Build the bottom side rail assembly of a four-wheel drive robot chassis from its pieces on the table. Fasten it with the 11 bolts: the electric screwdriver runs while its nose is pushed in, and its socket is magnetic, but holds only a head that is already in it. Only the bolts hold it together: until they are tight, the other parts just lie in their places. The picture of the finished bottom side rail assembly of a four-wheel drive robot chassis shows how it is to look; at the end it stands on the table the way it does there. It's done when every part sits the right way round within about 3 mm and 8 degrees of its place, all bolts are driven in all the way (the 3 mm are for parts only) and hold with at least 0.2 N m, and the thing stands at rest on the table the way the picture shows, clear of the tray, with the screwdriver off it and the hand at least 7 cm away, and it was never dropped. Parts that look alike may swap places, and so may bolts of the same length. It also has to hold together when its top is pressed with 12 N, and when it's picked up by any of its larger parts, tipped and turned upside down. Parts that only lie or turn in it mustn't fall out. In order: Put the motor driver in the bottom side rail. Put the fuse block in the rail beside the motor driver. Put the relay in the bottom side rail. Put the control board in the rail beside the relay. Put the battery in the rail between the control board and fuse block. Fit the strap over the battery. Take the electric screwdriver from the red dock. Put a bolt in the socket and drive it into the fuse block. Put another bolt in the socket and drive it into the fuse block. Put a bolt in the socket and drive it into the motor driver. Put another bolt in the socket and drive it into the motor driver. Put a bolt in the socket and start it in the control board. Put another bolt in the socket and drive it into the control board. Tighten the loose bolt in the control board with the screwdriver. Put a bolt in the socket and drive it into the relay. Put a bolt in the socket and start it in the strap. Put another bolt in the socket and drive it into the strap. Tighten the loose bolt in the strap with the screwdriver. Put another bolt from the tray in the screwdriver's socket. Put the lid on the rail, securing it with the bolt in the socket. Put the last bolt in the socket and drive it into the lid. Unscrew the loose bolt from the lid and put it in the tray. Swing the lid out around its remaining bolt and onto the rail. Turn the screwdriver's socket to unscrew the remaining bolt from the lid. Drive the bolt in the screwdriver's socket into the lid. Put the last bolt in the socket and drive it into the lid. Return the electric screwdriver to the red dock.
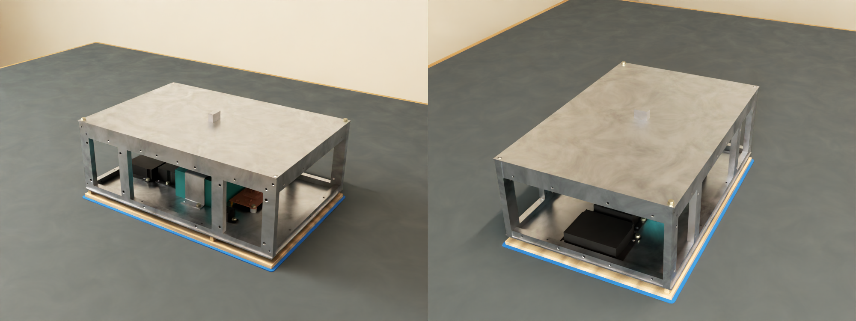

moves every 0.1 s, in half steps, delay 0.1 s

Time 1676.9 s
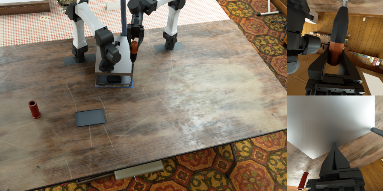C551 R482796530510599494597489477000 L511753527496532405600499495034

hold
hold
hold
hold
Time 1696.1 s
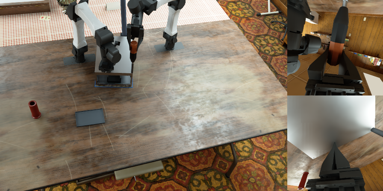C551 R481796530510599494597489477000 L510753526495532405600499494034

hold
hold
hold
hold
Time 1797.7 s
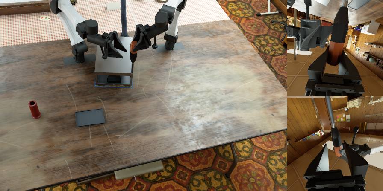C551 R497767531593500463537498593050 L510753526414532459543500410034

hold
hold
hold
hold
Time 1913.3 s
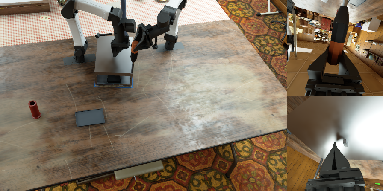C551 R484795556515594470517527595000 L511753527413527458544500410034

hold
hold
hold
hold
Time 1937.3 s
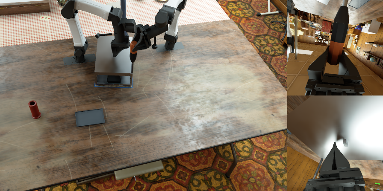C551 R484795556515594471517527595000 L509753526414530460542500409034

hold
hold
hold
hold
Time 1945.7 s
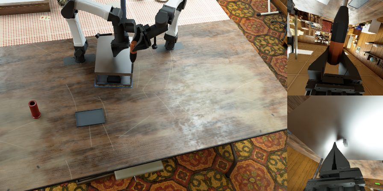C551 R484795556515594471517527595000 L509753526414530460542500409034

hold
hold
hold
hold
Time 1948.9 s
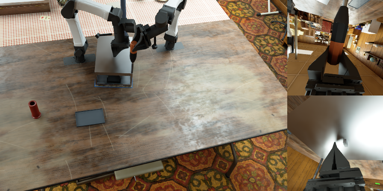C551 R484795556515594471517527595000 L509753526414530460542500409034

hold
hold
hold
hold
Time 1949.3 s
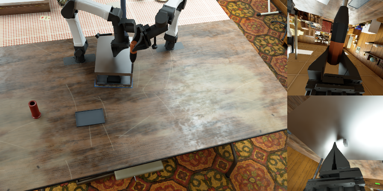C551 R484795556515594471517527595000 L509753526414530460542500409034

hold
hold
hold
hold
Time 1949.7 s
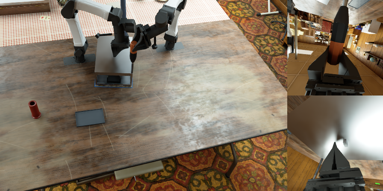C551 R484795556515594471517527595000 L509753526414530460542500409034

hold
hold
hold
hold
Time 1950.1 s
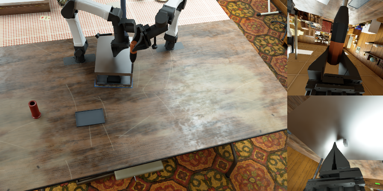C551 R484795556515594471517527595000 L509753526414530460542500409034

hold
hold
hold
hold
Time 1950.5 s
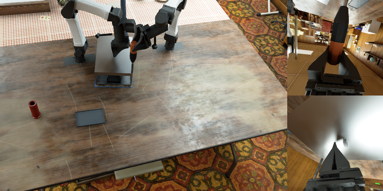C551 R484795556515594471517527595000 L509753526414530460542500409034

hold
hold
hold
hold
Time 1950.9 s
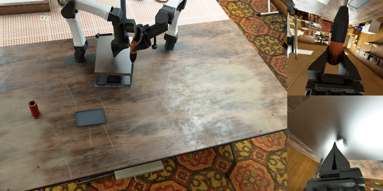C551 R484795556515594471517527595000 L509753526414530460542500409034

hold
hold
hold
hold
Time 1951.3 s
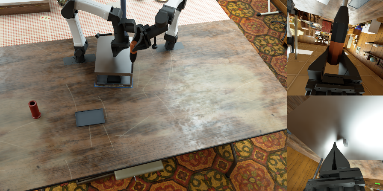C551 R484795556515594471517527595000 L509753526414530460542500409034

hold
hold
hold
hold
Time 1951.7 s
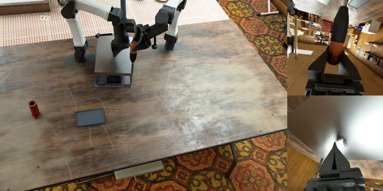C551 R484795556515594471517527595000 L509753526414530460542500409034

hold
hold
hold
L489442486474504512500
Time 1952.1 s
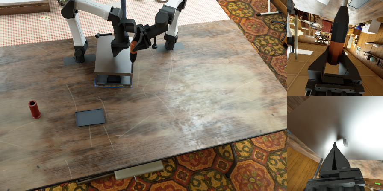C551 R484795556515594471517527595000 L509753526414530460542500409034

L491438478470500512500
L495432470465496512500
L501426462463494511500
L502422456459492511500
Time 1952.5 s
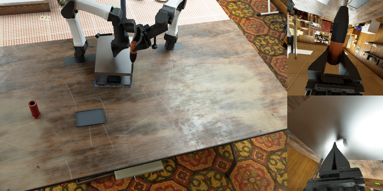C551 R484795556515594471517527595000 L509753526414530459543500410034

L506414449454488511500
L510410440450486511500
L515404431446482509500
L518398424442480509500
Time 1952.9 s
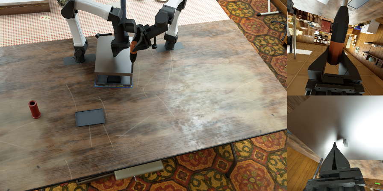C551 R484795556515594471517527595000 L509753526414531459544501410034

L522392417437476509500
L527386411434474507500
L533380404429470507500
L538374398425466507500
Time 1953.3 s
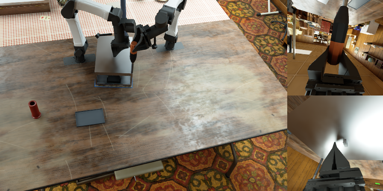C551 R484795556515594471517527595000 L509753525414531459544502410034

L543368392422462508500
L548362387419460506500
L548360387419460506500
hold
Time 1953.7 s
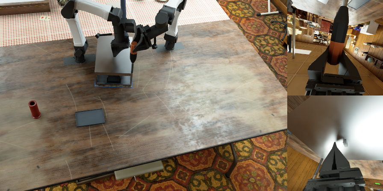C551 R484795556515594471517527595000 L510753525414531458544502410034

R500500500500500500500 L500500500500500500500
hold
hold
hold
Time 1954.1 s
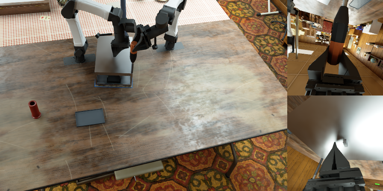C551 R484795556514594470516528595000 L509753526413531461541501409034

hold
hold
hold
hold
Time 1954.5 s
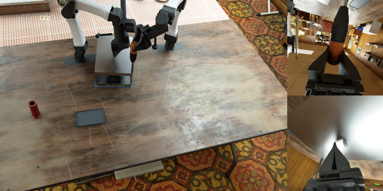C551 R484795556514594470516528595000 L509753526413531461541501409034

hold
hold
hold
hold
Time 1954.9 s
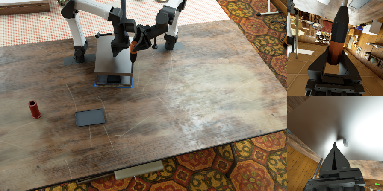C551 R484795556514594470516528595000 L509753526413531461541501409034

hold
hold
hold
hold
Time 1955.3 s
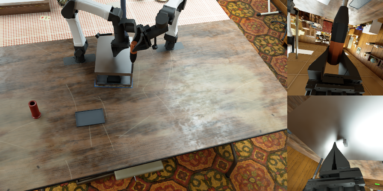C551 R484795556514594470516528595000 L509753526413531461541501409034

hold
hold
hold
hold
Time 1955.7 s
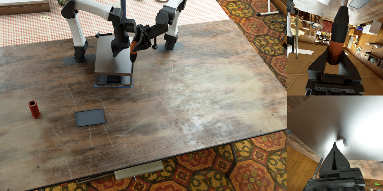C551 R484795556514594470516528595000 L509753526413531461541501409034

hold
hold
hold
hold
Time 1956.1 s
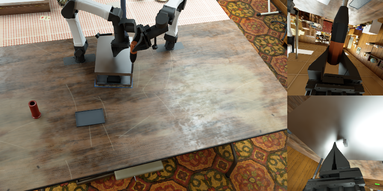C551 R484795556514594470516528595000 L509753526413531461541501409034

hold
hold
hold
hold
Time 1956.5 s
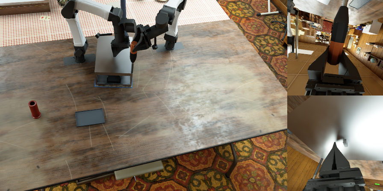C551 R484795556514594470516528595000 L509753526413531461541501409034

hold
hold
hold
hold
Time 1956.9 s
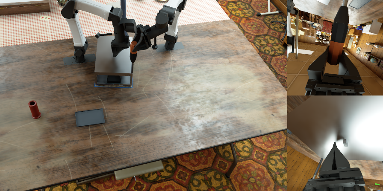C551 R484795556514594470516528595000 L509753526413531461541501409034

hold
hold
hold
hold
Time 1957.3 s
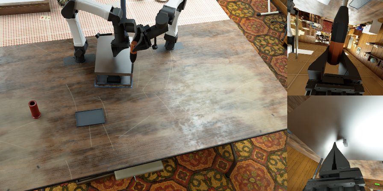C551 R484795556514594470516528595000 L509753526413531461541501409034

hold
hold
hold
hold
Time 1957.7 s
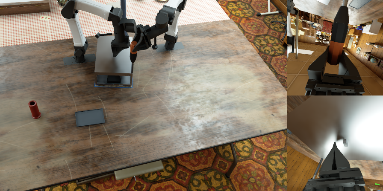C551 R484795556514594470516528595000 L509753526413531461541501409034

hold
hold
hold
hold
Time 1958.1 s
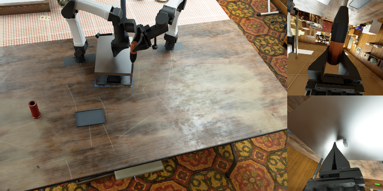C551 R484795556514594470516528595000 L509753526413531461541501409034

hold
hold
hold
hold
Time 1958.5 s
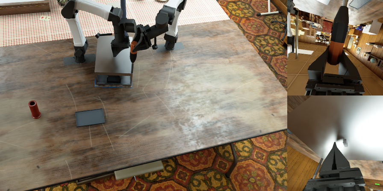C551 R484795556514594470516528595000 L509753526413531461541501409034

hold
hold
hold
hold
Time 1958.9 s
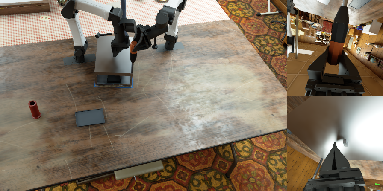C551 R484795556514594470516528595000 L509753526413531461541501409034

hold
hold
hold
hold
